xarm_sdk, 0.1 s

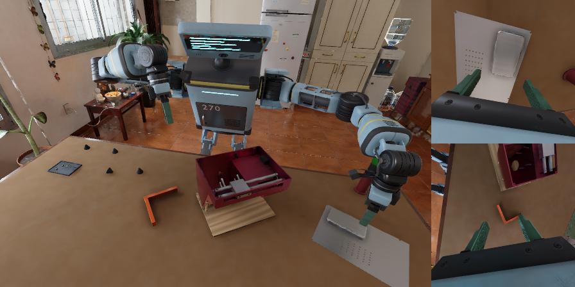R 475 -131 310, 20 24 -95, 83 46 30, 64. L 556 572 95, 0 1 -100, -89 46 0, 92. Base. Camera 1099 147 649, -82 -14 -55, -19 98 3
right.set_servo_cartesian([475.0, -131.3, 310.5, 162.5, -6.1, 121.1])
right.set_gripper_position(492)
left.set_servo_cartesian([556.3, 571.8, 94.7, 179.8, 0.2, -117.7])
left.set_gripper_position(710)
base.move(0.0, 0.0, 0.0)

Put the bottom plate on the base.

right.set_servo_cartesian([477.0, -150.2, 312.9, 161.4, -9.9, 113.0])
right.set_gripper_position(446)
left.set_servo_cartesian([556.7, 577.0, 71.2, 179.9, 0.5, -117.6])
